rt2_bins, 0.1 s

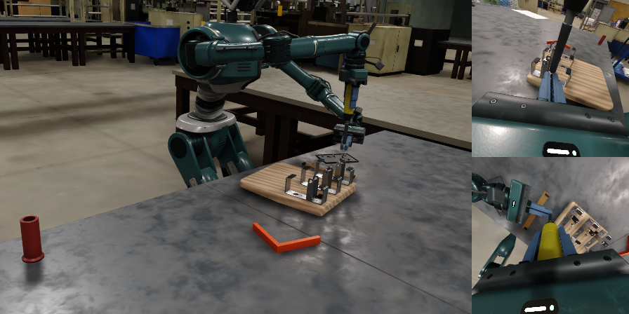R 519 2 1041, 1 0 -100, 71 -70 0, 33. L 518 12 885, 18 -96 -23, -98 -18 0, 3. Base. Camera 979 -1503 1353, -48 81 -33, 85 53 5

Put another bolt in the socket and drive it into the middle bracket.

0 128 128 128 128 128 128 255 128 128 128 128 128 128 255 128 128 128
